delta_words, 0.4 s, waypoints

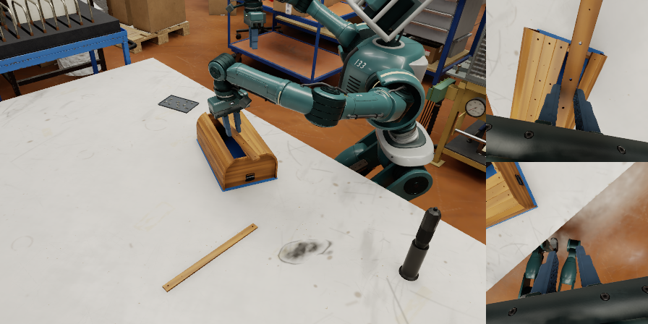R 47 545 1459, 4 99 -16, -22 17 96, 27. L -20 646 1020, 14 99 5, -89 15 -43, 21. Base. Camera 1586, 1 60 80, 100 -1 0

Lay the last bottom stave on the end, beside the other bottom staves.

R right 0 tipaway 0 L left 18 down 22 away 81 tipaway 1 cw 5 close 1 B500500500
